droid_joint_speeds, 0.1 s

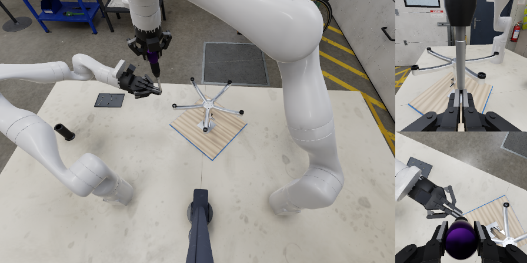R joints 48 38 -28 41 30 88 140, 444 188 1165, 30 16 -94, 43 -90 -2, 37. L joints -59 74 -67 100 -13 62 111, 446 212 981, -16 -96 -21, -99 17 0, 2. Camera -93 4 1570, 51 3 -86, 6 -100 0

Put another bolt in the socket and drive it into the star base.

[0.00, 0.00, 0.00, 0.00, 0.00, 0.00, 0.00, 0.69, 0.00, -0.03, -0.02, -0.01, -0.02, 0.02, -0.02, 0.99]
